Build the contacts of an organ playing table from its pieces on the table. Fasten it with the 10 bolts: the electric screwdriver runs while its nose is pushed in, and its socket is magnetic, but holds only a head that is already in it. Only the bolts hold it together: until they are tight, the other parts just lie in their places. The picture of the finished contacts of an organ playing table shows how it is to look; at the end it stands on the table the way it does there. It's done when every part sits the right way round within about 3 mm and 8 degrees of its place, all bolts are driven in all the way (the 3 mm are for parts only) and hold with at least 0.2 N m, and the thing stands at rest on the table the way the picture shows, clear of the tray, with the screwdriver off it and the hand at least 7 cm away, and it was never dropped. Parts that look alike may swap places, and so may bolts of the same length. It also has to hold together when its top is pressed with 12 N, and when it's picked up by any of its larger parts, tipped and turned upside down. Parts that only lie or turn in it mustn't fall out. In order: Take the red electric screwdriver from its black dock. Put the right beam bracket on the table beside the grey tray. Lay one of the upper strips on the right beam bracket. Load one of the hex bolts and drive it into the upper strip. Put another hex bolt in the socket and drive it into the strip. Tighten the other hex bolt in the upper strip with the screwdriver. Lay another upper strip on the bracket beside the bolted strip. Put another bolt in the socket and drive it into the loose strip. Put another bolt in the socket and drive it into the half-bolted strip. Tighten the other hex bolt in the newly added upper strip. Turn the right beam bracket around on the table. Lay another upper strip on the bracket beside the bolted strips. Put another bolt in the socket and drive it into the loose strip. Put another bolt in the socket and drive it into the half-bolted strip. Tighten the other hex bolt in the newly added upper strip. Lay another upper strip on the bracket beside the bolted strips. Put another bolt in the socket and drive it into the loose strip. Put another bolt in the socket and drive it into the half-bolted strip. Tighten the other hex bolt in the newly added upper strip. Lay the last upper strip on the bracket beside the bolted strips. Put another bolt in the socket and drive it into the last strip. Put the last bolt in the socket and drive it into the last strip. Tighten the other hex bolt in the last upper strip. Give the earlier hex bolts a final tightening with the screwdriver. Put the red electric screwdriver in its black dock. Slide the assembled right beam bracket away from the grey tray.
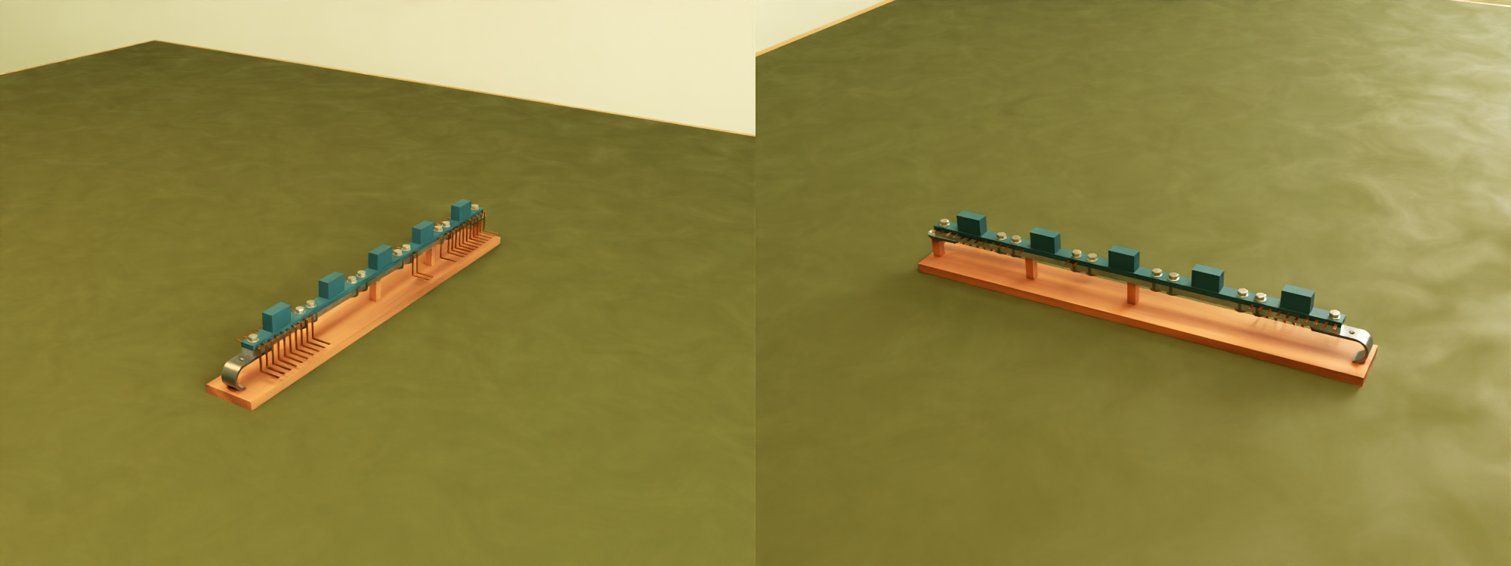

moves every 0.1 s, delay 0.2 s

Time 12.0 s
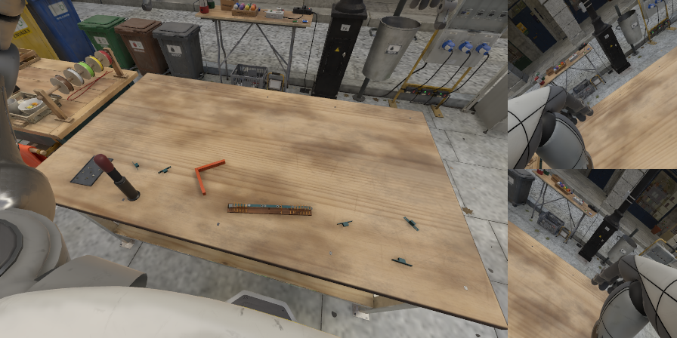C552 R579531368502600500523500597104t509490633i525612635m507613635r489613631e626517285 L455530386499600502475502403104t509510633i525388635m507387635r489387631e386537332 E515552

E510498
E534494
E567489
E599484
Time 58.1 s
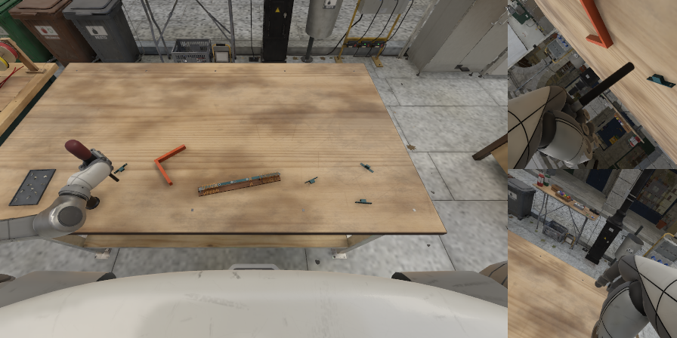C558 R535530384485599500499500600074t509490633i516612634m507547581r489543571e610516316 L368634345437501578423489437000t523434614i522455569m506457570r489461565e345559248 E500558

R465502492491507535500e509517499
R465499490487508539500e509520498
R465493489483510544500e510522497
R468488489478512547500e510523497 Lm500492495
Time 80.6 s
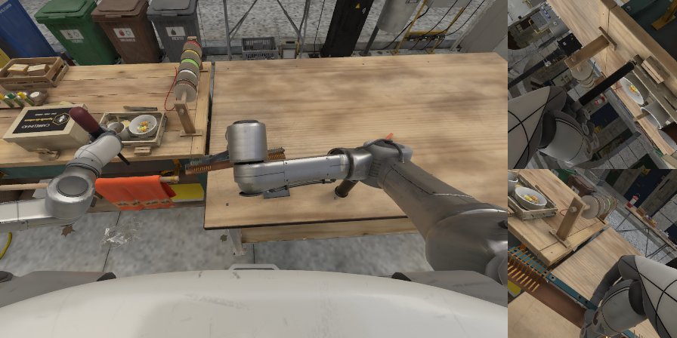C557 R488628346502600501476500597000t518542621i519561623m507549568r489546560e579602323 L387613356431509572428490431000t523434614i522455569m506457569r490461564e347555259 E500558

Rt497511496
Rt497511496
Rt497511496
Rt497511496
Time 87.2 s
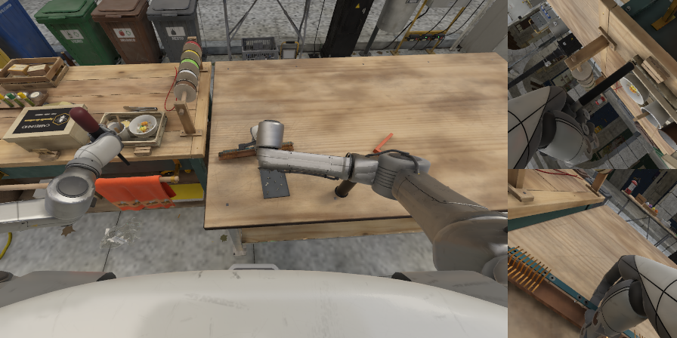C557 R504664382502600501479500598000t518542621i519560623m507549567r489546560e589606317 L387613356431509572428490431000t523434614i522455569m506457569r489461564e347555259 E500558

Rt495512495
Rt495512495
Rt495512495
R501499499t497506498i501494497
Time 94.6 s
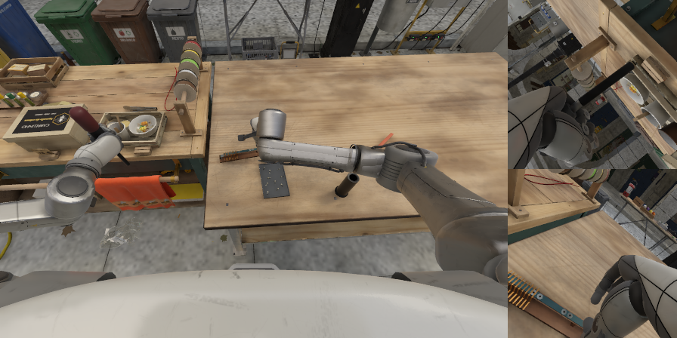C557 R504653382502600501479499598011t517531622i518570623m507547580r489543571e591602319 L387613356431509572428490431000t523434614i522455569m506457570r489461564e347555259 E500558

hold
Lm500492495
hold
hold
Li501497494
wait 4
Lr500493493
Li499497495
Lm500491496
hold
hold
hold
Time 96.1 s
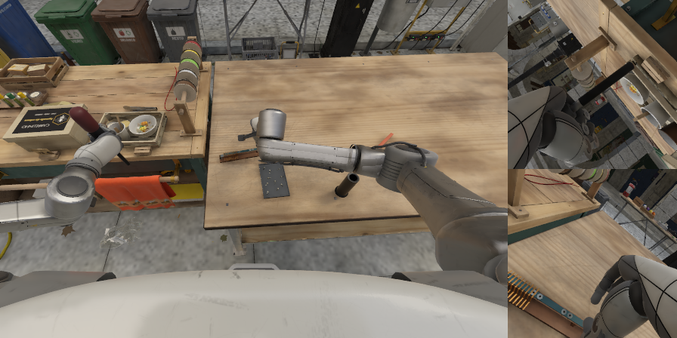C557 R504653382502600501479499598011t517531622i518570623m507547580r489543571e591602319 L387613356431509572428490431000t523434614i522455569m506457569r490461564e347555259 E500558

hold
hold
hold
hold
hold
Lr499493493
hold
hold
hold
hold
hold
hold
hold
hold
Li500498494
hold
hold
hold
hold
hold
hold
hold
hold
hold
hold
hold
Li500497495
hold
hold
hold
hold
hold
hold
hold
hold
hold
hold
hold
hold
hold
Li500498495
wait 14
Li499497495
hold
Rt500499500i500502500
R505499499500498502500t499497500i499504500
R513499498499494505500e520493496
R526500497497488509500
R538500496495481513500i500501500
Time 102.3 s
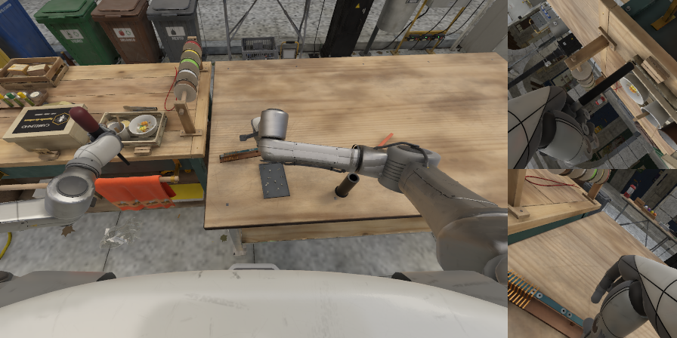C557 R506653382500600501476499597014t516530622i518572623m507547580r489543571e592601319 L387613356431509572428490431000t523434614i522455569m506457569r489461564e347555259 E500558

R548501496494478515500
R553501495492477515500
R550501496492479514500
R544501499493484512500 Li500498495
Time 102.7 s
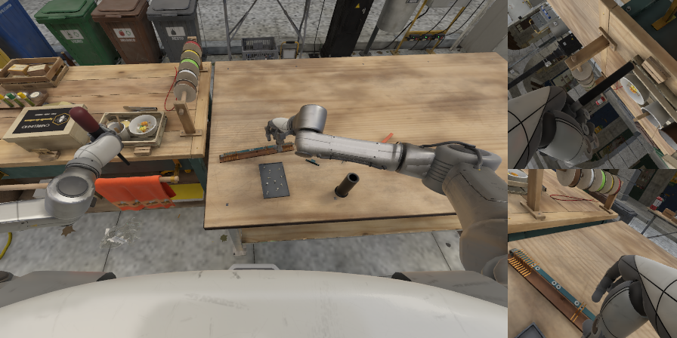C557 R521655380483598490450500587016t516528622i517574624m507547580r489543571e612594313 L387613356431509572428490432000t523434614i522455569m506457569r489461564e347555259 E500558

R540502500493486509500e512467506
R541504500492485508500e503495499
R543506497489482509500e495518496
R544508495488480510500
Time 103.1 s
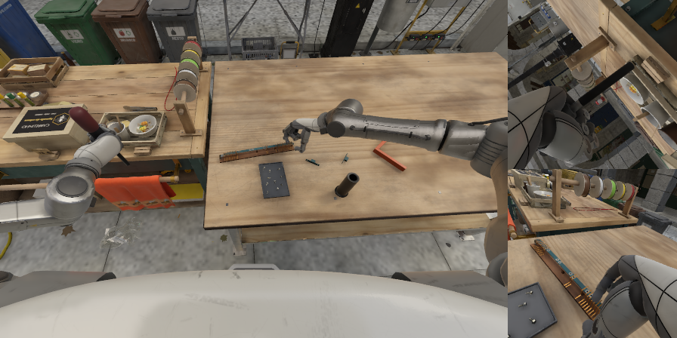C557 R539656379473593475430499572016t516528622i518574624m507547580r489543571e624575313 L387613356431509572428490431000t523434614i522455569m506457569r489461564e347554259 E500558

R542512496488479510500
R535514497489482508500
R523513497491487505500
R513508497494492502500
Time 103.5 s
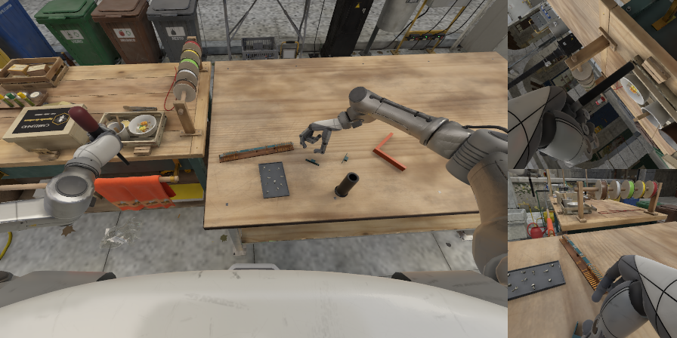C557 R557660377471583453413498550016t516528622i518574624m507547580r489543571e619584313 L387612356431509572428490431000t523434614i522455569m506457569r489461564e346554259 E500558

R505503497497496501500
hold
R501499498
hold
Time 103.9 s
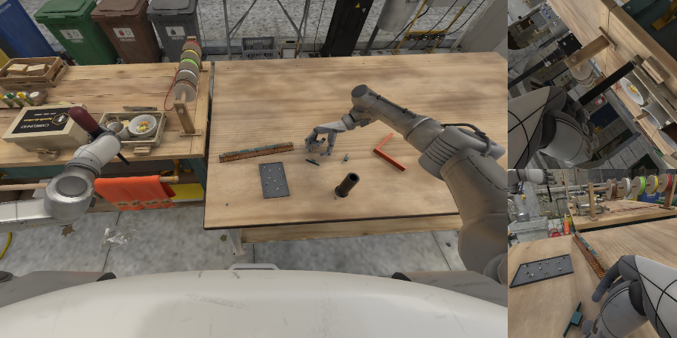C557 R562663376472578445409497541016t516528622i518574624m507547580r489543571e610587318 L387613356431509572428490431000t523434614i522455569m506457569r489461564e347554258 E500558

hold
Li500497495
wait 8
Lr499493493
R500500497
R499501496500501500500
R499502493500502500500
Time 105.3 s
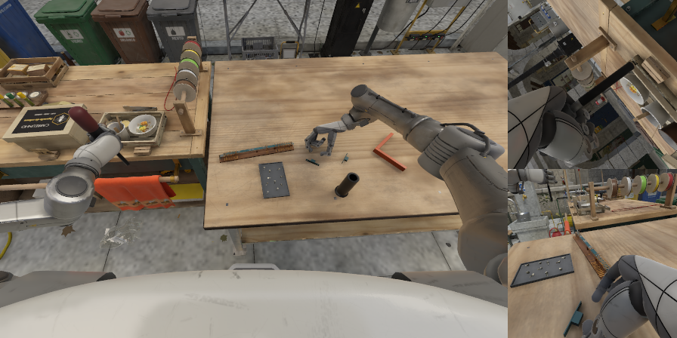C557 R562663376473578444409498541016t516528622i518574624m507547580r489543571e609587319 L387613356431509572428490431000t523434614i522455569m506457569r489461564e347554259 E500558

R498504490501503500500 Lm499492496
R497505488501503500500
R497506488500503500500
R497505491500503500500
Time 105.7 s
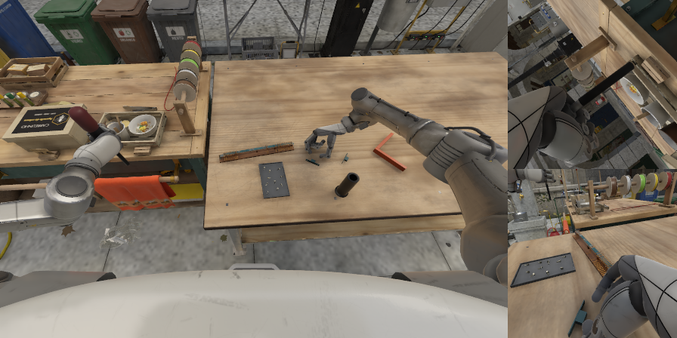C557 R561665373472579445410498543016t516528622i518574624m507547580r489543571e613588316 L387613356431509572428490431000t523434614i522455569m506457569r489461564e347554259 E500558

R498505494
R500504497 Lm500492496
R501504499
R501503499
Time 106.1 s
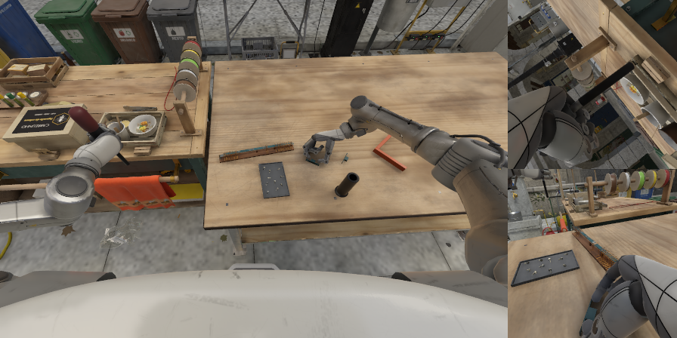C557 R560667370470579446412498547016t516528622i518574624m507547580r489543571e616590312 L387613356431509572428490431000t523434614i522455569m505457569r489461564e347554259 E500558

hold
R500500499
R500500499t500501500i500499500e496498504
Rt500504500i500495500 Lm501492496
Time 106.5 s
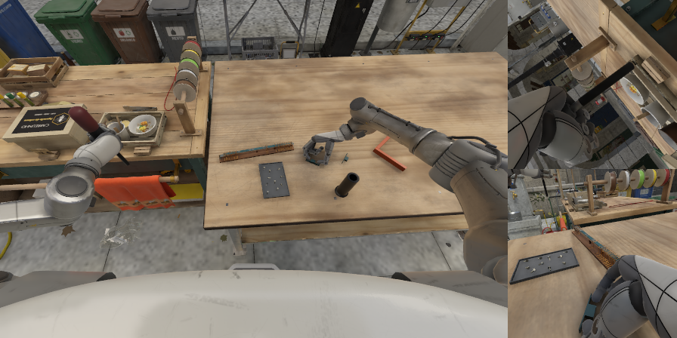C557 R560669370470579446412498547016t516528622i518574623m507547580r489543571e615591312 L387613356431509572428490431000t523434614i522455569m505457569r489461564e347554259 E500558

hold
hold
Rt501504500i501495500
hold
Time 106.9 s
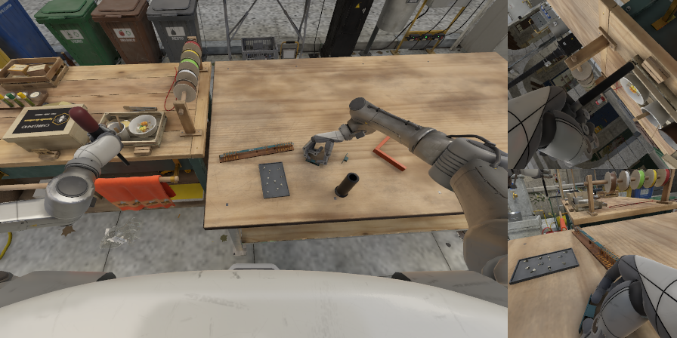C557 R560669370470579446412498547012t516531622i518571623m507547580r489543571e615590313 L387613356431509572428490431000t523434614i522455569m506457569r489461564e347554259 E500558

Rt501504500i501495500
Rt500504500i500495500
Rt500499501i500499500 Lm499492496
Rt500501500i500498499m500500499r500500499
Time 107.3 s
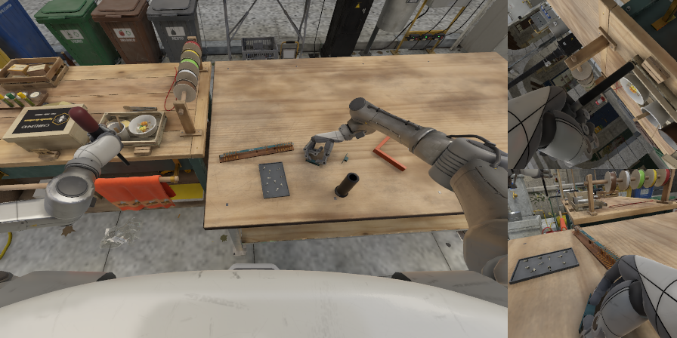C557 R560669370470579446412498547006t517534622i519566624m507547580r489543571e615590313 L387613356431509572428490431000t523434614i522455569m506457569r489461564e347554259 E500558

Rm500500497r500500497
Rt500503499i500497499
Rm500500497r500501497 Lr500493493
R501499498502500499500m500500498
R500498498506500497500
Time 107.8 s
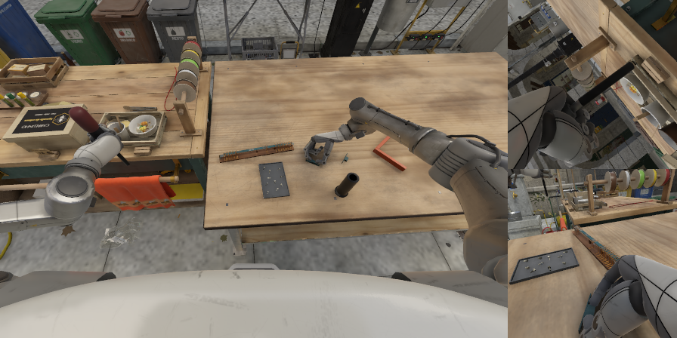C557 R560669370470579446412498547006t517534622i518565624m507547577r489543568e615590313 L387613356431509572428490431000t523434614i522455569m506457569r489461564e347554259 E500558

R500497497511500494500m500500499
R500496496516500491500
R500495495520500489500
R498495495522500488500
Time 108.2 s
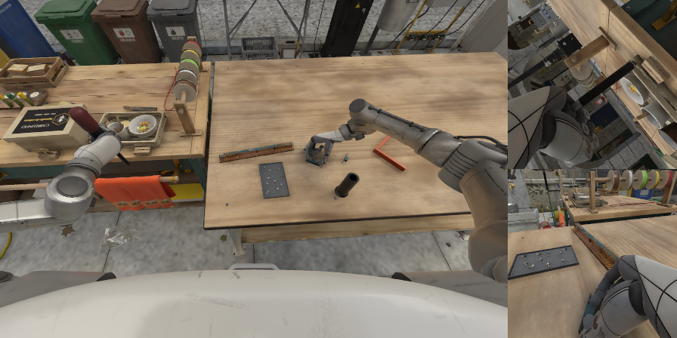C557 R560669370474585453411499546005t517535622i518565624m507547575r489544567e619588310 L387613356431509572428490431000t523434614i522455569m506457569r490461564e347554259 E500558

R498496495523501488500
R498497495523500489500 Lm500492496
R497498494522499489500
R496498493522500489500r500500499
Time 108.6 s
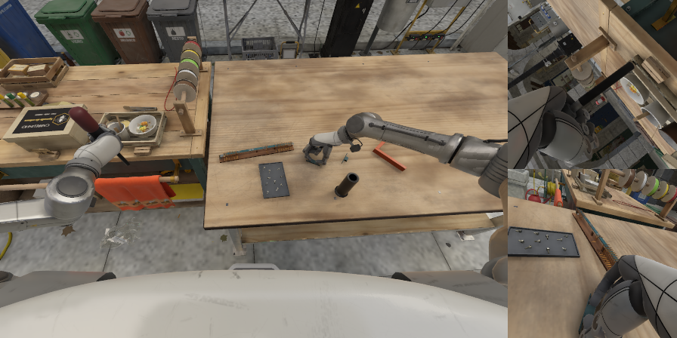C557 R560668370491598482412501547005t517535622i518565624m507547575r489544567e631580303 L387613356431509572428490431000t523434614i522455569m506457569r490461564e347554259 E500558

R496499493523500488500
R497500494524500488500t500503500
R498501495524500488500 Lr499493493
R499502495523500488500t500502500
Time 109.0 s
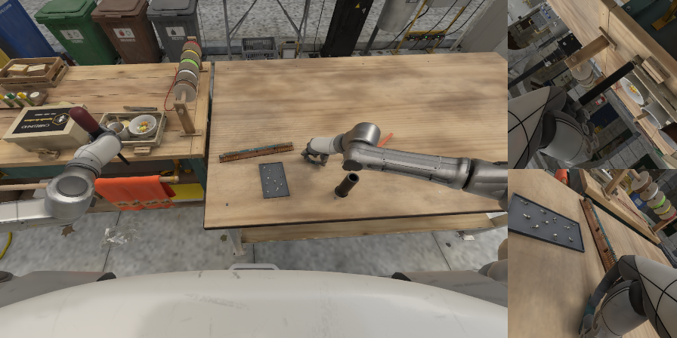C557 R559667369509599514411501546005t517535622i518565624m507547575r489544566e635585293 L387613356431509572428490431000t523434614i522455569m506457569r490461564e347554259 E500558

R500502496522501488500t500502499
R500503496522501488500t500502499
R500503496518501490500t500502499
R500503497512500493500t500502499
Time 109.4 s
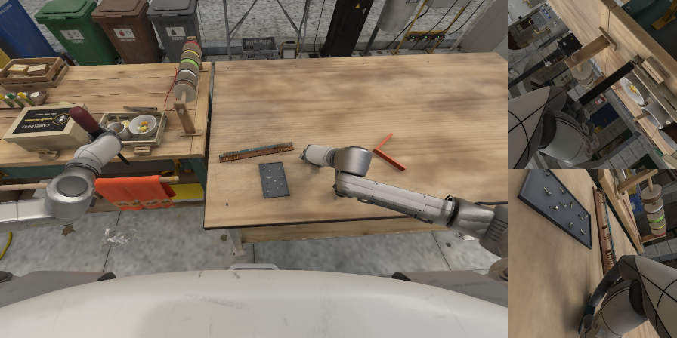C557 R559667369525586545411501546005t517535622i518565624m507547575r489544566e632603278 L387613356431509572428490432000t523434614i522455569m506457569r489461564e347554259 E500558

R501502499507500496500t500502499
Rt500502499 Li501497494
Rt500501500i500499500
R501500499t500499500i500501500
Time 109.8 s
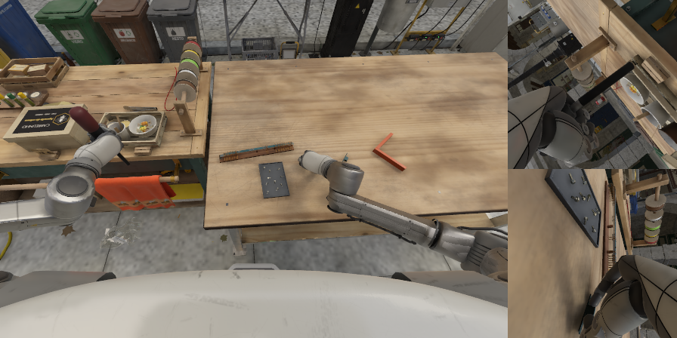C557 R559667369533573560411502546005t517535622i518565624m507547575r489544566e627613270 L387613357431509572428490431000t523434614i522455569m506457569r489461564e347555259 E500558

hold
Rt500498500i500502500 Li500497495
Rt500498500
Rt499496500i499505500m500500502r500500502 Li499497495
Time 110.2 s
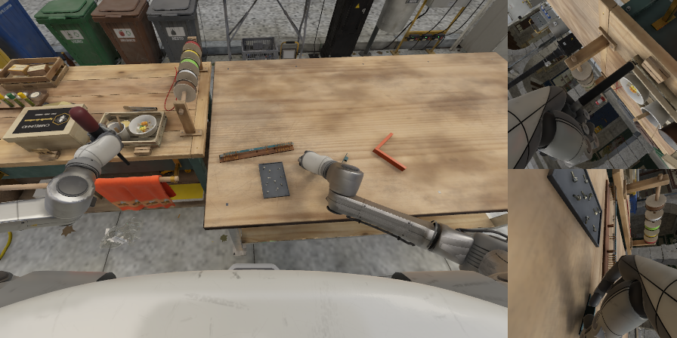C557 R559668369533572561411502546005t517535622i519565624m507547575r489544566e627613269 L387613357431509572428490431000t523434614i523455568m506457569r489461564e347555259 E500558

Rt499494500i499507500m500500504r500499504
Rt499496501r500499504
Rm500500503r500499503
Rt500499500 Lm501492496
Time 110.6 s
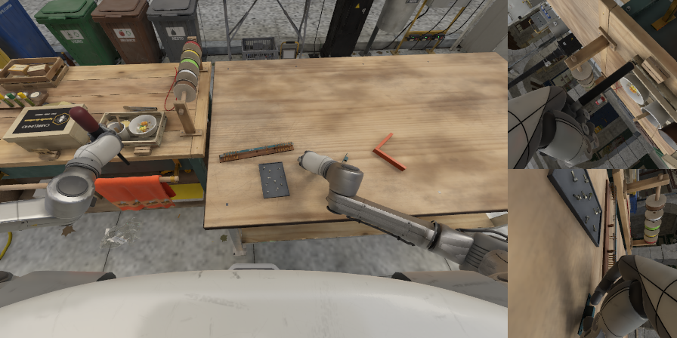C557 R559668369533572561411502546011t517531622i518570624m507547577r489544568e627613269 L387613357431509572428490431000t523434614i522455568m506457569r489461564e347555259 E500558

Rr500500501
R500497499
Lm500492496
R501498499
hold
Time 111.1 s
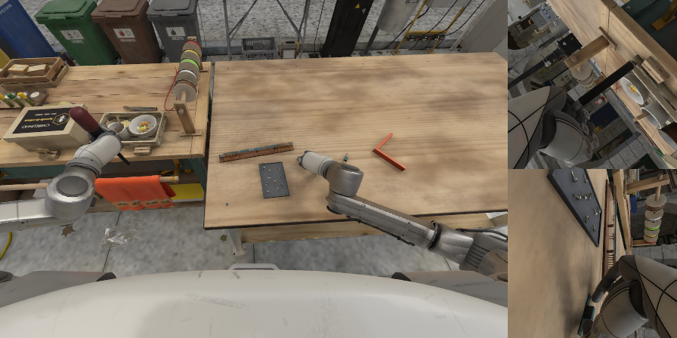C557 R559667369533572561411502546016t516528622i518573624m507547580r489543571e627613269 L387613357431509572428490431000t523434614i522455568m507457569r489461564e347555259 E500558

Lm499492496
Li500498495
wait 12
R500496499
R501491499499500500500
R502487500495500503500
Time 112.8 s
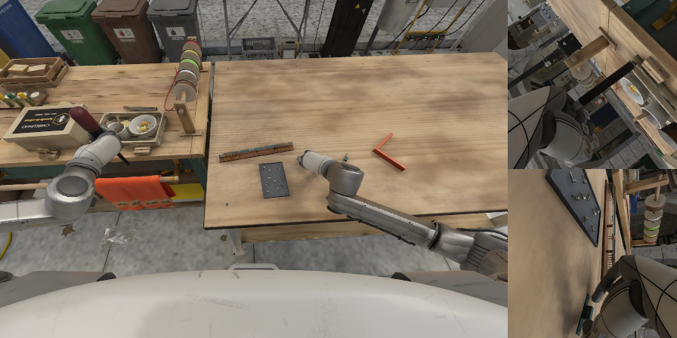C557 R559667369533572561411502546016t516528622i518573624m507547580r489543571e627613269 L387613357431509572428490431000t523434614i522455569m506457569r489461564e347555259 E500558

R502486500490500506500
R503487501482500510500
R504490501475501514500t500502500i500498500
R505492501472502516500t500501500i500499500
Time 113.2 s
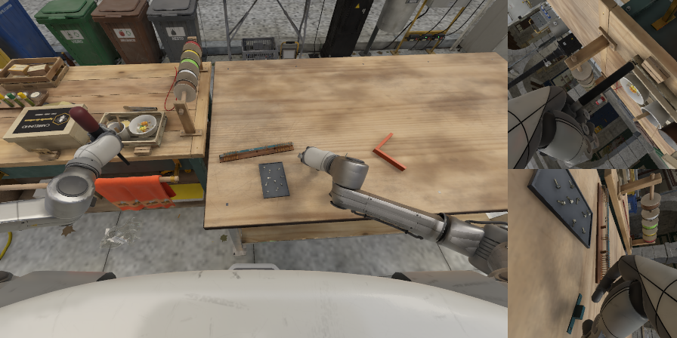C557 R559663369530578555411501546016t516528622i518573624m507547580r489543571e631607273 L387613357431509572428490431000t523434614i522455569m506457569r489461564e347555259 E500558

R505494500473505516500t500502500i500497499m500500499r500500499
R505495500477512515500t500502500i500497499m500500497r500501497
R504496499483520513500r500500497
R503497498490527509500t500502500i500498500m500500497r500500497
